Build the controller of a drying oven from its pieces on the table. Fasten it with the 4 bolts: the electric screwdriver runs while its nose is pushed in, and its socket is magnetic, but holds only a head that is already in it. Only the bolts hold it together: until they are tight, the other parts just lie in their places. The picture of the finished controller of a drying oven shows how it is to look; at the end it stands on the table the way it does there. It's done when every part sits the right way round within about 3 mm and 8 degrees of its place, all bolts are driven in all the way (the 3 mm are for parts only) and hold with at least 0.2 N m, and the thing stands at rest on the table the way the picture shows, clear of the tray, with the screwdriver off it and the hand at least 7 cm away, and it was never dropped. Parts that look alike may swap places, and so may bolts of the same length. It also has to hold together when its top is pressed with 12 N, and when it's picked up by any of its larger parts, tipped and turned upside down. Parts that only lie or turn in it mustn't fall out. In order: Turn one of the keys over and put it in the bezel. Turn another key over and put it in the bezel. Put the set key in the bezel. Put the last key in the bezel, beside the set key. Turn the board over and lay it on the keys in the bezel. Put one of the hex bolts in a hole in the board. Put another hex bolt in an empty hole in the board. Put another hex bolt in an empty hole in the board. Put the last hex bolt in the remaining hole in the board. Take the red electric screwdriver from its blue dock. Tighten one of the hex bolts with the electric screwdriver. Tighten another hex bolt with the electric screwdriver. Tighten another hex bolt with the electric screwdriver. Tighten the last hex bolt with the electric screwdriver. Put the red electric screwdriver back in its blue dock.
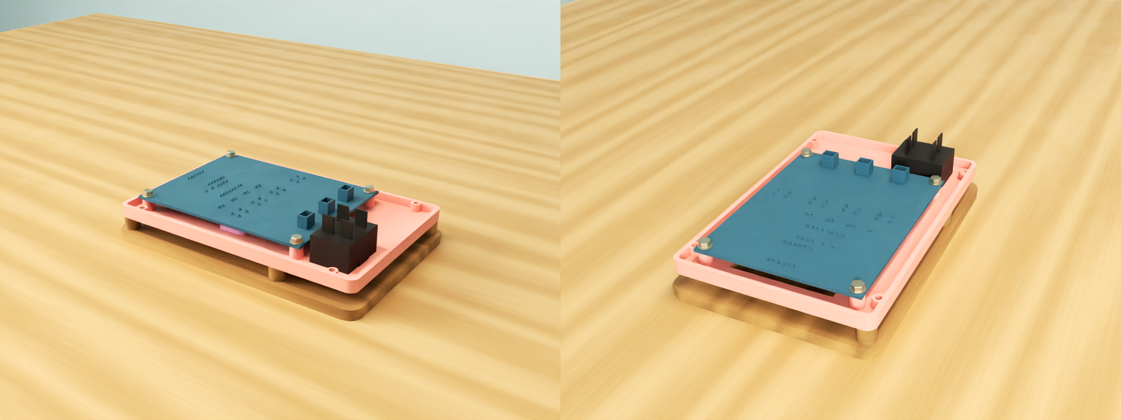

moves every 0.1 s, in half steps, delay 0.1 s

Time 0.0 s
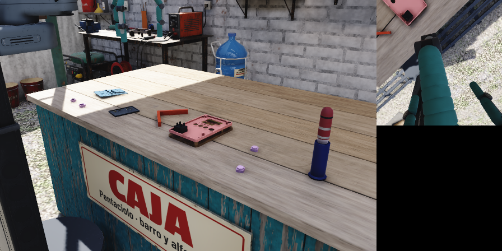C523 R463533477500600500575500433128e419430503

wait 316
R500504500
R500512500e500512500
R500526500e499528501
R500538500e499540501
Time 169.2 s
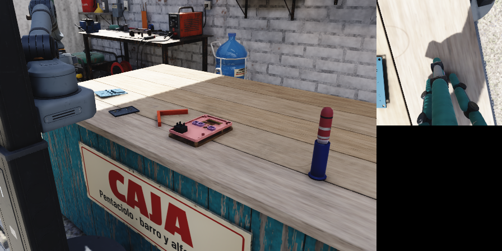C523 R358618615525594477476483404042e355520582

hold
hold
R500500500500500500478
hold
hold
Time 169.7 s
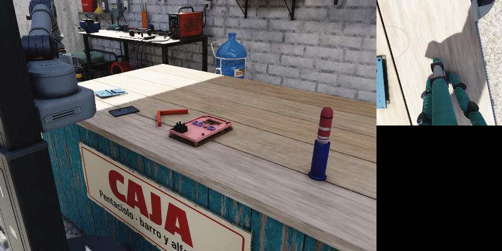C523 R359618615525594477476483404040e355520582

hold
hold
hold
hold
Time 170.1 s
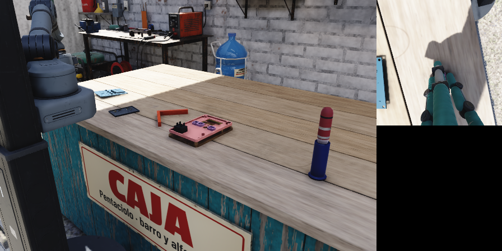C523 R359618615525594477476483404028e355520582

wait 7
R500498500
R500492500
R504484499
R516474493
R531470483e510468482
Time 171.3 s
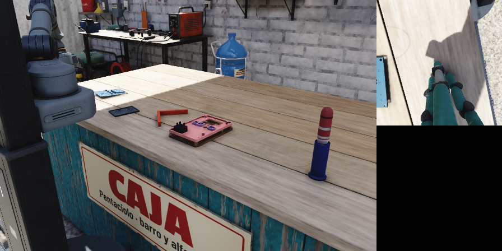C523 R359616615525594477476483404028e355518582

R548476472499500499500
R564482462
R578488456
R586492451
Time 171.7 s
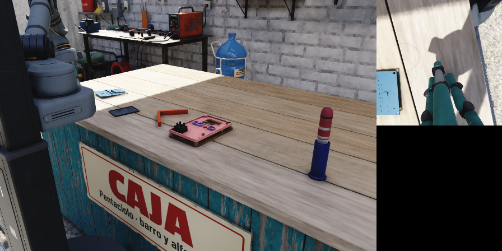C523 R367611610525594477476483404028e360510577

R588496446
R585500446
R584500448
R584496448
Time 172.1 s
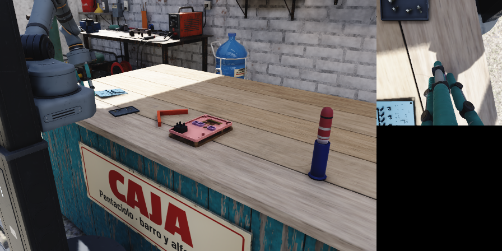C523 R385610599525594478476483404028e370500571

R582494446
R582492446
R581492448
R582494449
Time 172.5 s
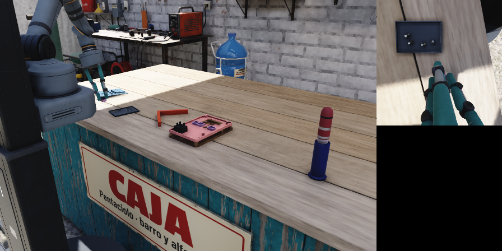C523 R406609586525594477476483404028e381494566

R584492451
R584492451
R584494445
R584496442
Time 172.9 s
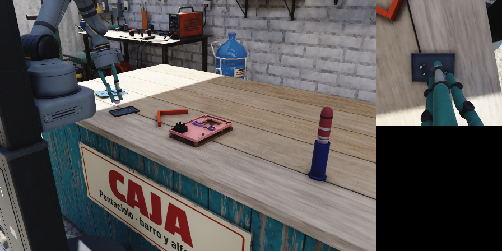C523 R424608575525594477476483404028e392490560

R581496445
R582494446
R584492448500502500500
R585492449
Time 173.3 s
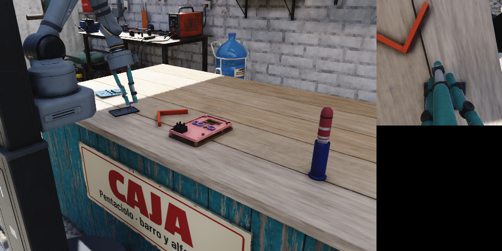C523 R442607563525594477477483404028e404488554

R584494448
R582494446
R579494449
R582494449
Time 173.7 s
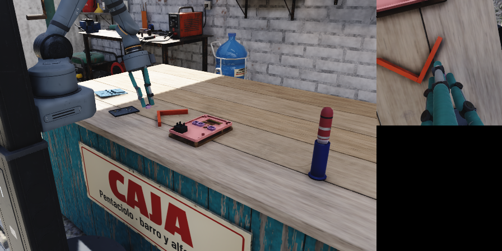C523 R460606551524594477476483404028e416487548

R586494451
R589494451
R589492451
R588494449
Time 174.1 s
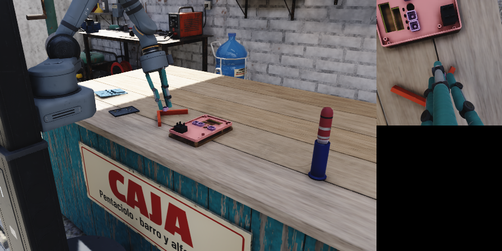C523 R479604540524594477476483404028e429487542

R585496449
R585496449
R585496449
R582500449
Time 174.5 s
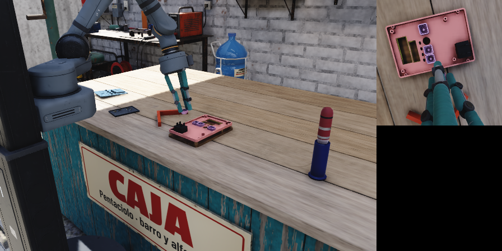C523 R498603529524594477476483405028e443489536

R571504455
R557510466
R535520479
R517526492
